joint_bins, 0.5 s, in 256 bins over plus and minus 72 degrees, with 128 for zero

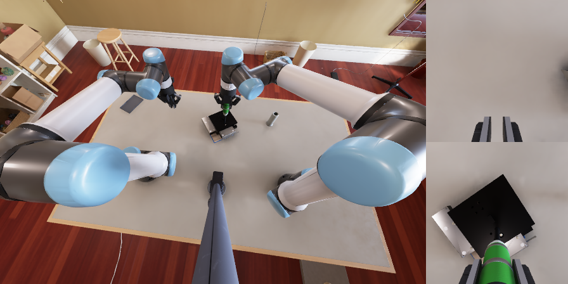R joints 36 6 101 109 91 37, 406 -4 229, 3 0 -100, 0 -100 0, 31. L joints -2 -19 127 108 90 -2, 400 301 202, 0 0 -100, 0 -100 0, 12. Camera -100 7 842, 42 5 -91, 12 -99 0

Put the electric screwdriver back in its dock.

128 126 121 119 128 128 1 128 128 128 128 128 128 36
